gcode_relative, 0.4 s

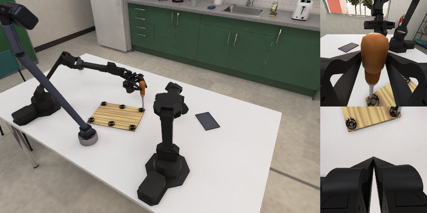R 289 -295 884, -4 42 -91, 100 8 0, 0. L 366 -127 946, -22 -96 -16, -98 22 1, 37. Camera -491 -757 1633, 68 40 -62, 52 -86 0

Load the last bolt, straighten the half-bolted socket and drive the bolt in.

T2 G91 G1 X-3.7 Y-1.0 Z-4.8 A0.0 B0.0 C0.0 S31.6
